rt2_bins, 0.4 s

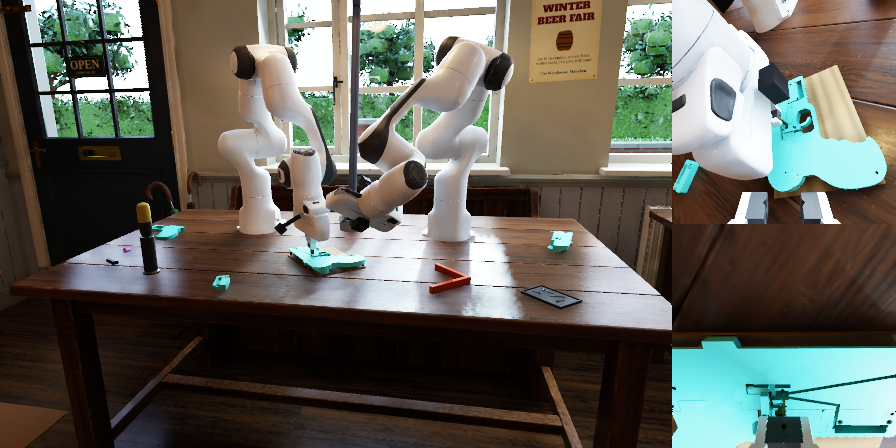R 415 -51 63, -2 3 -100, -79 -61 0, 0. L 487 78 160, -52 -67 -54, -48 74 -46, 20. Camera 1712 312 474, -95 -21 -25, -21 98 -2

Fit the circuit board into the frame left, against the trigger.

0 129 128 124 134 133 128 254 128 128 128 128 128 128 192
